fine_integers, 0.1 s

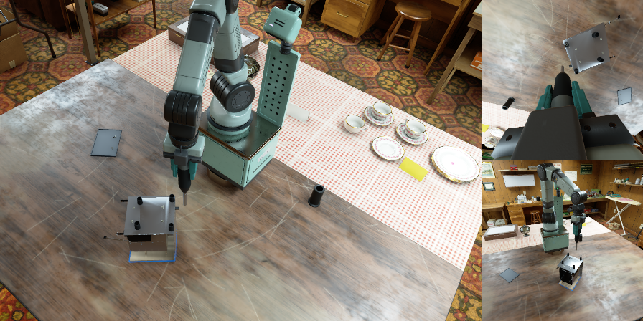R 363 87 380, 0 0 -100, 50 -87 0, 35. Camera 862 542 1198, -58 -33 -75, -59 80 10
36319,8747,37995,-30354,-8065,59,3508

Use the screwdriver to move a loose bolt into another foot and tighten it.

38236,5354,38395,-30393,-8046,35,30
